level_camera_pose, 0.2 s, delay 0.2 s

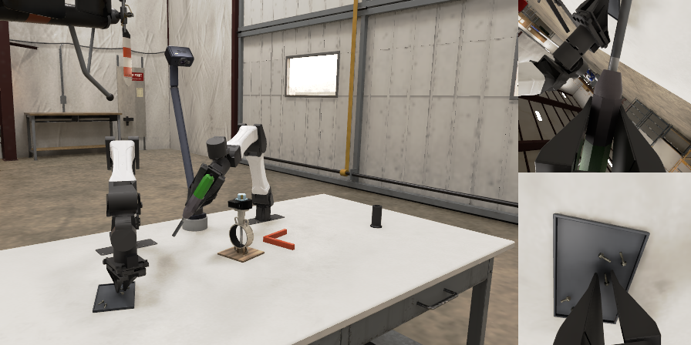R -353 492 1045, 1 100 -1, 79 0 61, 16. L -188 307 1197, -27 34 -90, 85 52 -6, 30. Camera 511, 0 17 99, 100 -2 0
R412623511501600499579500561016 L453577549473534410585552494030

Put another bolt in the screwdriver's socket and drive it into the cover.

R412624511501600500579500562016 L453577549473534410585552494020
